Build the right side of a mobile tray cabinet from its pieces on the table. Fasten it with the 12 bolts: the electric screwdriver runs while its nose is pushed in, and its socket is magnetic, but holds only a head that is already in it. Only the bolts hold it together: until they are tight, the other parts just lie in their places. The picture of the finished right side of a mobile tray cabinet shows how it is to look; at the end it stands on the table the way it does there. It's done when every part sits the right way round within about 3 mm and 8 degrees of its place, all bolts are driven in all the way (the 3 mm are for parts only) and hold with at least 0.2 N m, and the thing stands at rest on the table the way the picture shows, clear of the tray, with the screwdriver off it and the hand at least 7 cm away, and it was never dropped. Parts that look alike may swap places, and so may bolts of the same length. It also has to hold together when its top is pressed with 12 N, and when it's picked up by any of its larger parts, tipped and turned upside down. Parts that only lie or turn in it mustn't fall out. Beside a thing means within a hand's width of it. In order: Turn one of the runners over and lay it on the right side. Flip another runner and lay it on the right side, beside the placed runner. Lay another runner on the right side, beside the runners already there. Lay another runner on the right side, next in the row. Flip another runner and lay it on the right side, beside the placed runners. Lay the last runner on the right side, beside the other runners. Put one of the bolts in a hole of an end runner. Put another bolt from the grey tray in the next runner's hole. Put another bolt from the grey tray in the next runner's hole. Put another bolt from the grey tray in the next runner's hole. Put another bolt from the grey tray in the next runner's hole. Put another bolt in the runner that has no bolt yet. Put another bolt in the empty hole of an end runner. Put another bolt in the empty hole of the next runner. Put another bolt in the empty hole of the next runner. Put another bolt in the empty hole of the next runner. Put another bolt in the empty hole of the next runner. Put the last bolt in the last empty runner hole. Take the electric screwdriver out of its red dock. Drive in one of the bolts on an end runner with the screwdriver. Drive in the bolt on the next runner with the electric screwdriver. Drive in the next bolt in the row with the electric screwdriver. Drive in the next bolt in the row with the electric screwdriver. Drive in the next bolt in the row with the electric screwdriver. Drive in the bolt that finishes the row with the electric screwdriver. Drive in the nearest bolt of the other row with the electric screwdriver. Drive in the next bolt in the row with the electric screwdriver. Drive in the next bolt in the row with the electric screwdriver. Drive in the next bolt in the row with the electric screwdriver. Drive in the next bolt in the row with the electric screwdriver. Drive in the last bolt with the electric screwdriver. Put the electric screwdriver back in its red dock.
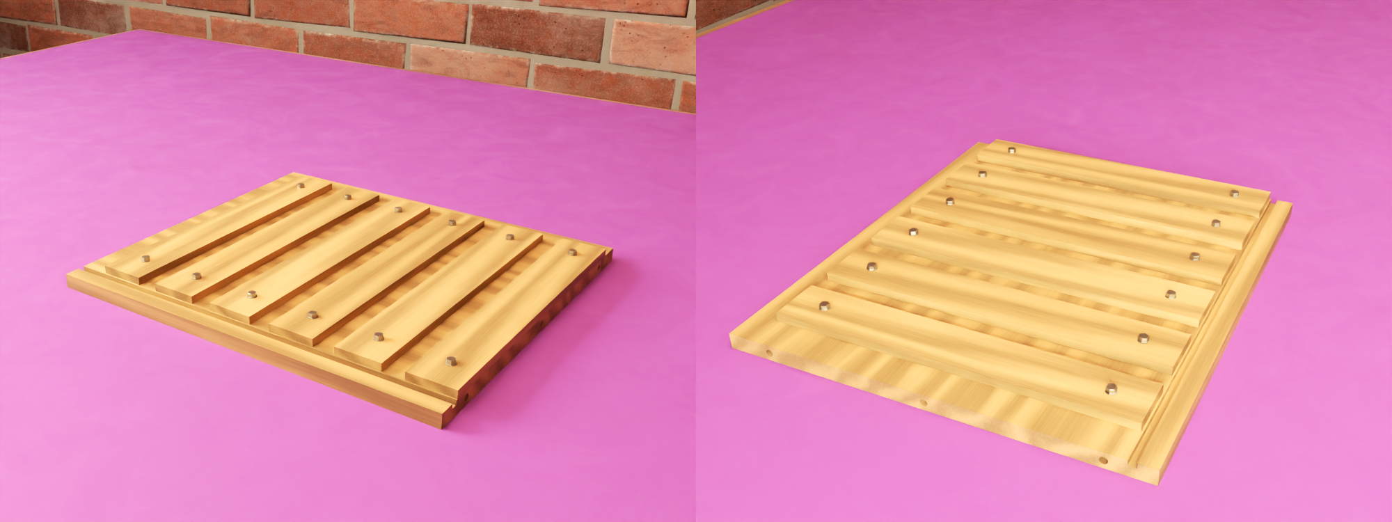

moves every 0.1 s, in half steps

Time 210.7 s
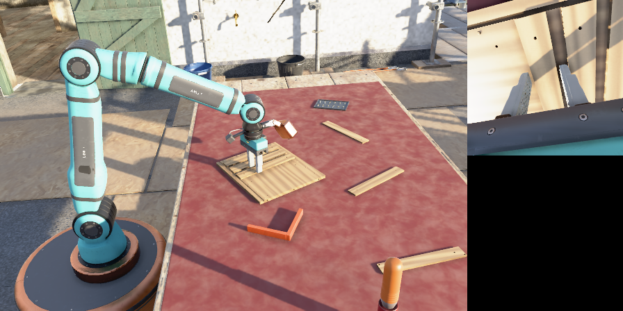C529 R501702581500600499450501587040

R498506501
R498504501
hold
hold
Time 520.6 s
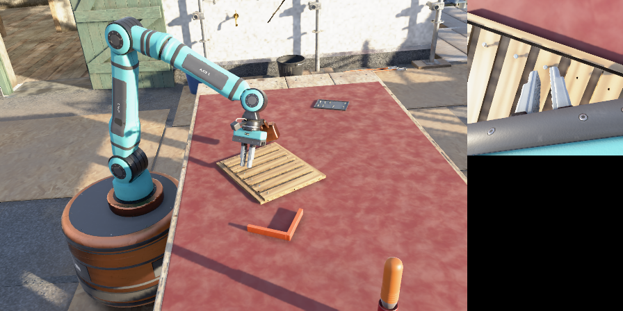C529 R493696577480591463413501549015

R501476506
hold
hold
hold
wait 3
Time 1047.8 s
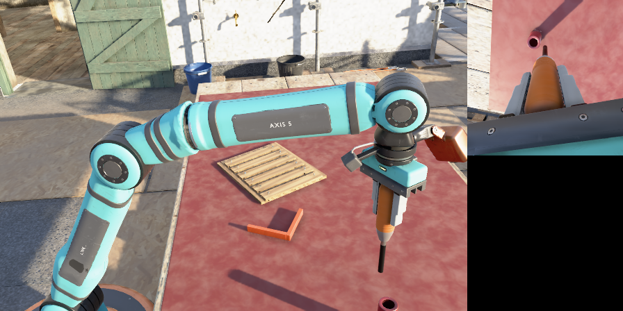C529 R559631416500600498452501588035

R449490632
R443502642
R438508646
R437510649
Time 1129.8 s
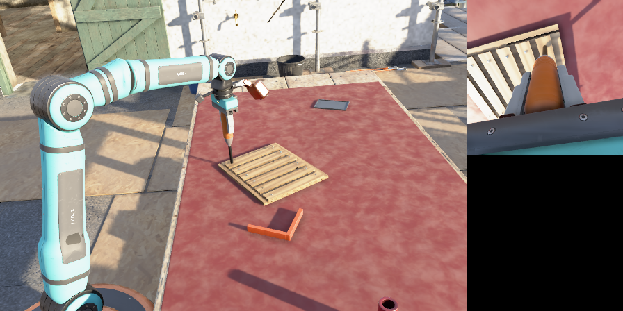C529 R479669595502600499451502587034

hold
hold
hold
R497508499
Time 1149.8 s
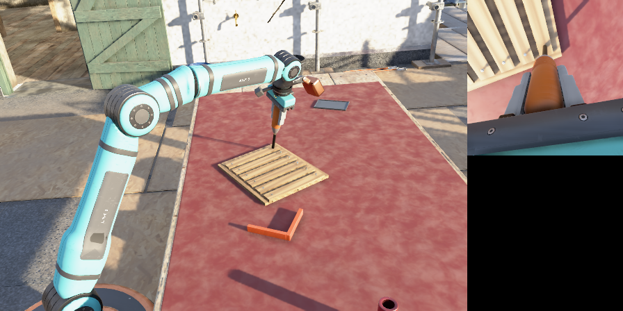C529 R525670609486595527454469583034

R512474474504500504500
R505464484491498495500
R506456495479500488500
R505462502469500482500
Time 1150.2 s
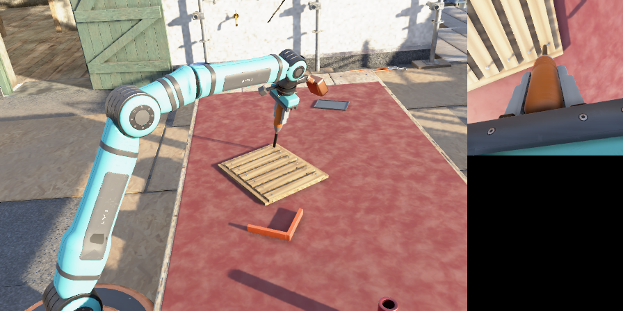C529 R527667607486595527454470583034

R505476506461500479500
R505488511460500477500
R503496510466500481500
R502500508475500486500
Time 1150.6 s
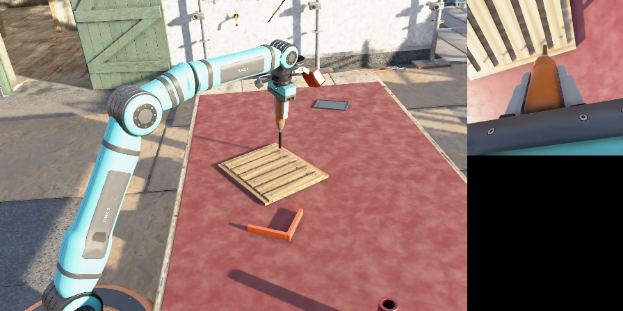C529 R528664608497600507452493587034

R499498503484500490500
hold
R500496500495500498500
hold
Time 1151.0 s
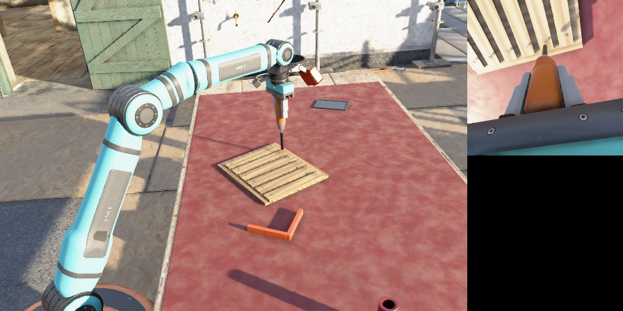C529 R528665608502600500451501587034

hold
hold
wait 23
R494494496
R487496497
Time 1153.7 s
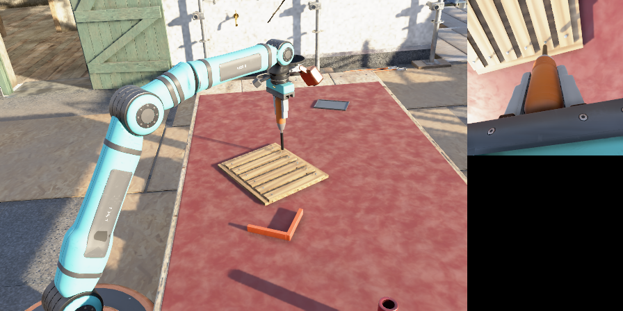C529 R528665609501600499451502587034

R485498496
R487502495
R491504495
R496504496
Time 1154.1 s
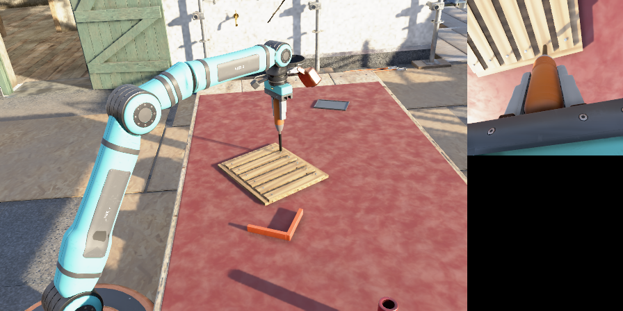C529 R526666608501600499451502587034

R496502497
R497500499
R497500499
hold
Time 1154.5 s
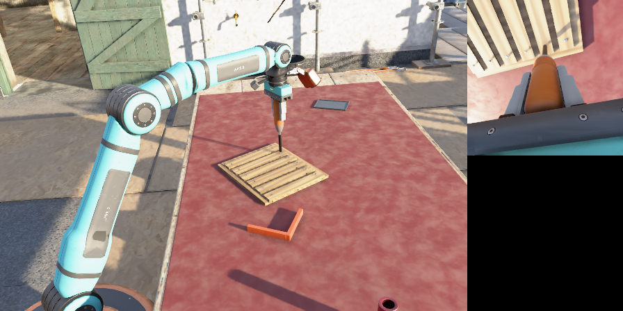C529 R526666608501600499451502587034

R499502498
hold
hold
hold
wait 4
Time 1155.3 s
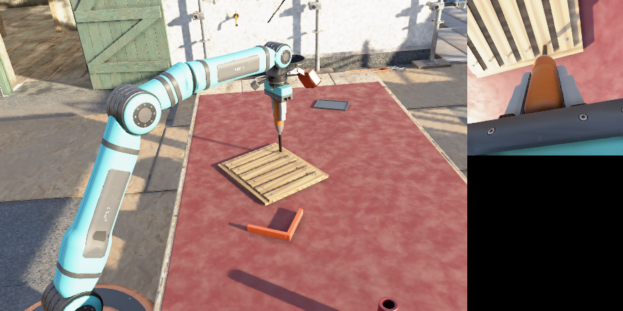C529 R526667608501600499451502587034

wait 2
R497504499
R497506499
R497508499
hold
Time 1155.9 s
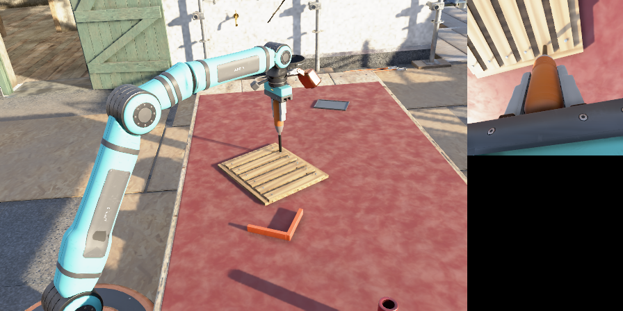C529 R526667608501600499451502587034

R499506498
R499506498
hold
R499508498
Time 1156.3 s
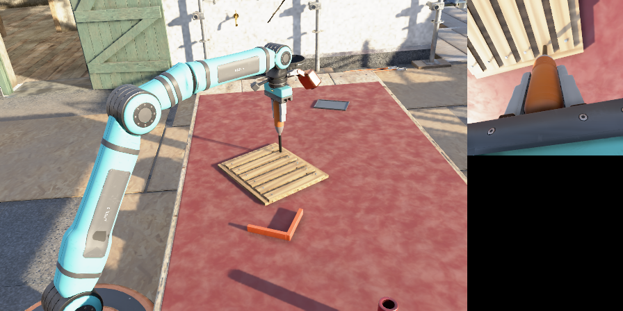C529 R526668608501600499451502587034

hold
R499508498
R499508498
hold
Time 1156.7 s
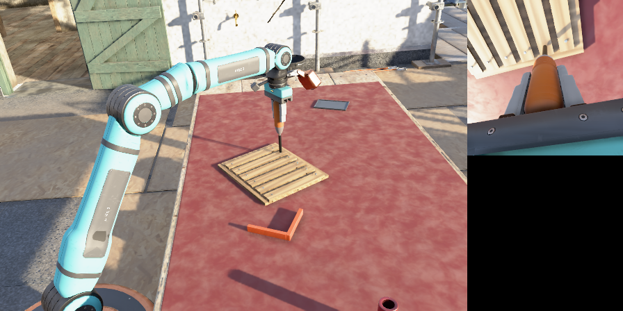C529 R526668608501600499451502587034

R499508498
hold
hold
hold
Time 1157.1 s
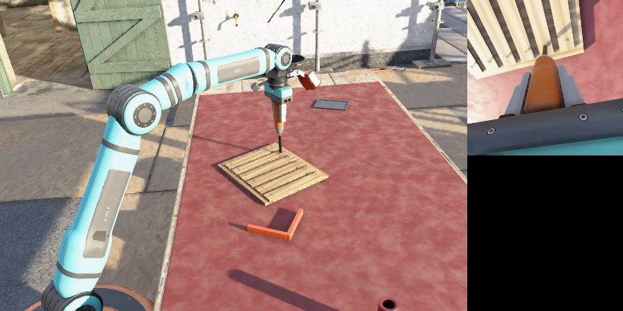C529 R526668608501600499451502587034

hold
hold
hold
hold
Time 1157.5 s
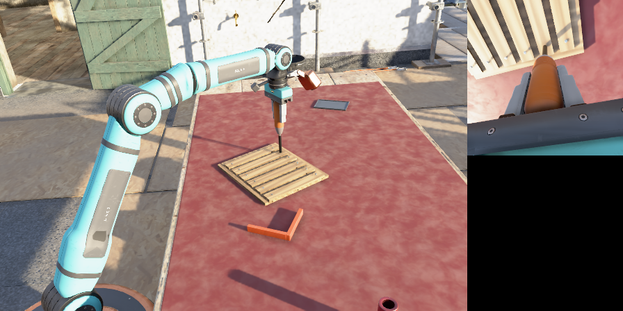C529 R526668608501600499451502587034

hold
hold
R497506499
R497508499
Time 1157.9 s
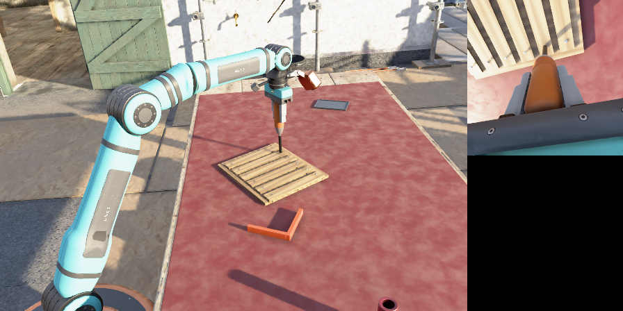C529 R526669608501600499451501587034

hold
R499510498
hold
hold
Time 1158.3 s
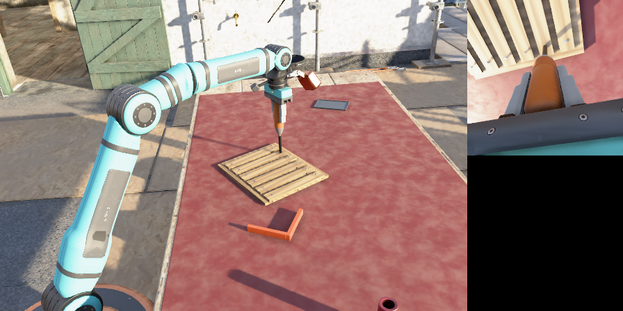C529 R526669608501600499451502587034

hold
hold
R499510498
hold
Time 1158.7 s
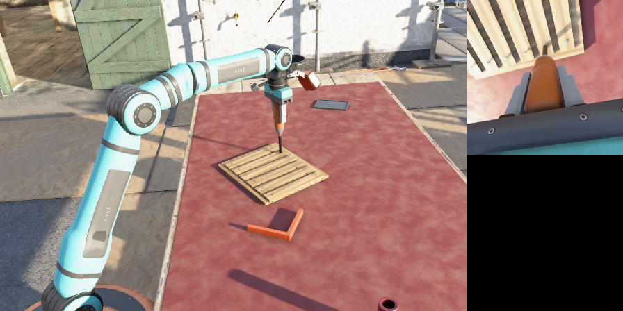C529 R526669608501600499451502587034

hold
hold
R497510499
hold
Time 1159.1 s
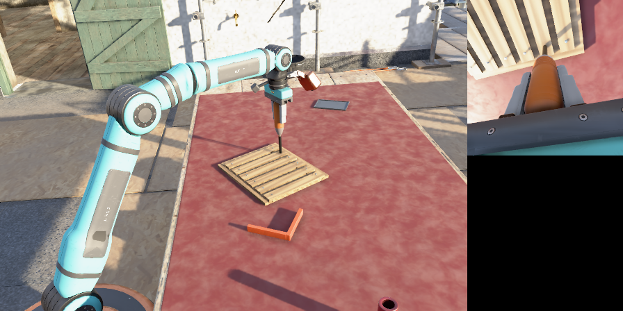C529 R526669608501600499451501587034

hold
hold
R499510498
hold
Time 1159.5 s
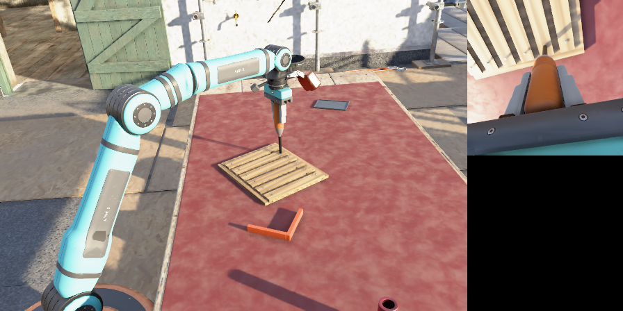C529 R526669608501600499451502587034

hold
hold
hold
hold
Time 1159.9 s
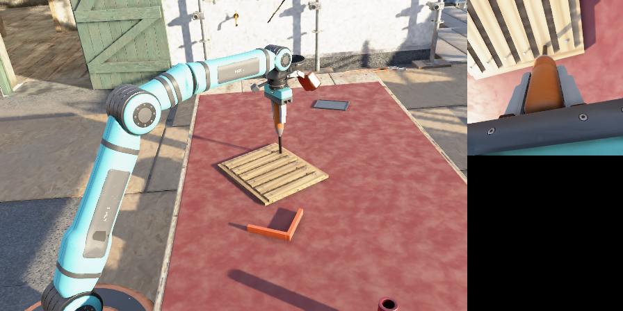C529 R526669608501600499451502587034

hold
hold
hold
hold
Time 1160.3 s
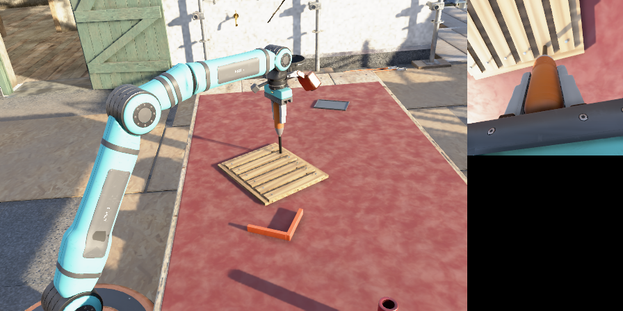C529 R526669608501600499451502587034

hold
hold
hold
hold
